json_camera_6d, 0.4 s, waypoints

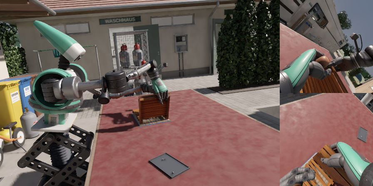R 140 31 1209, 5 75 66, 53 54 -66, 0, tips 24 44 125, 20 65 122, 2 50 127, -13 56 121, -28 103 103. L 116 -21 1261, -10 23 -97, -99 8 12, 17, tips 15 -31 124, 21 -63 126, 4 -63 125, -13 -63 121, -27 -66 109. Base. Camera 481, -9 -97 -22
{"right": {"position": [0.140, 0.031, 1.209], "rotation": [0.849, -0.378, 0.369, 0.526, 0.538, -0.659], "gripper": 0.000, "thumb": [0.024, 0.044, 0.125], "index": [0.020, 0.065, 0.122], "middle": [0.002, 0.050, 0.127], "ring": [-0.013, 0.056, 0.121], "little": [-0.028, 0.103, 0.103]}, "left": {"position": [0.116, -0.021, 1.261], "rotation": [-0.104, -0.970, -0.221, -0.989, 0.079, 0.122], "gripper": 0.017, "thumb": [0.015, -0.031, 0.124], "index": [0.021, -0.063, 0.126], "middle": [0.004, -0.063, 0.125], "ring": [-0.013, -0.063, 0.121], "little": [-0.027, -0.066, 0.109]}, "base": [0.000, 0.000, 0.000]}

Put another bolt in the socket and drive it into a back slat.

{"right": {"position": [0.143, 0.032, 1.206], "rotation": [0.850, -0.381, 0.363, 0.523, 0.525, -0.672], "gripper": 0.000, "thumb": [0.022, 0.088, 0.097], "index": [0.020, 0.055, 0.120], "middle": [0.006, 0.034, 0.117], "ring": [-0.012, 0.052, 0.120], "little": [-0.028, 0.103, 0.103]}, "left": {"position": [0.109, -0.023, 1.278], "rotation": [-0.090, -0.971, -0.219, -0.992, 0.067, 0.110], "gripper": 0.016, "thumb": [0.015, -0.031, 0.125], "index": [0.021, -0.062, 0.125], "middle": [0.004, -0.063, 0.125], "ring": [-0.013, -0.063, 0.121], "little": [-0.028, -0.065, 0.109]}, "base": [0.000, 0.000, 0.000]}
